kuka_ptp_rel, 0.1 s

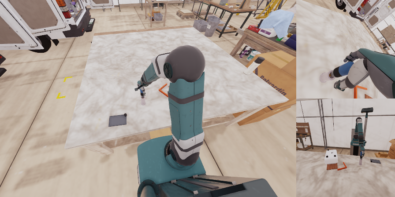R joints -12 21 119 7 -5, 553 118 177, -7 -7 -100, 96 27 -8, 70, tips 15 4 124, 24 89 125, 7 89 125. Torso joints 618. Base. Camera 13 161 800, 59 -10 -80, -17 -99 0

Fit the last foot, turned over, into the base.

PTP_REL {A1 -0.12, A2 -2.08, A3 -0.70, A4 2.79, A5 0.10}
GRIP(70.1)
